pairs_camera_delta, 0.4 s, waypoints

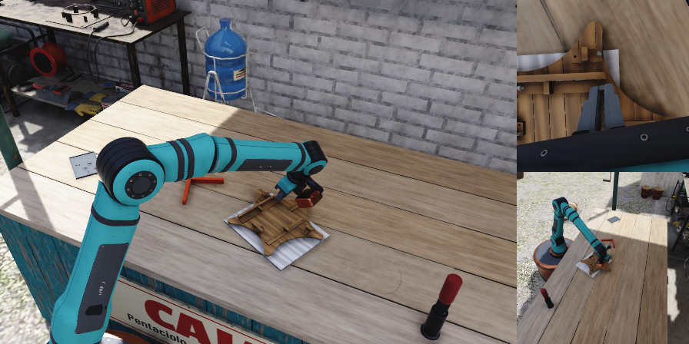R 75 80 1416, -35 55 76, 63 -47 62, 6. Base. Camera 1732, 2 -79 -61

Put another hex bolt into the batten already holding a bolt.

position x=-1 y=+4 z=+3 rotation rx=+0.0 ry=+0.0 rz=-0.1 grip=-6
